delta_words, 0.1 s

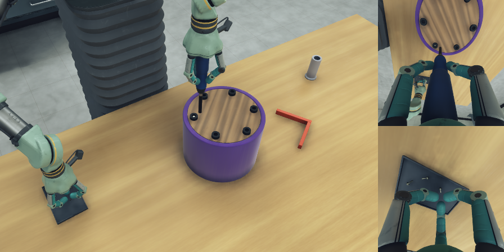R -363 947 526, 0 100 0, 51 0 -86, 11, tips 0 -14 132, 12 7 132, -12 7 132. L 33 602 684, -2 100 -2, 97 1 -24, 22, tips 0 20 146, 19 -13 147, -12 -7 145. Base. Camera 973, 0 76 65, 100 0 0

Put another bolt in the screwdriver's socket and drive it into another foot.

R down 2 tipaway 0t500500500i499499500m500500500 L up 1 close 15t500478487i472520478m524513481 B500500500
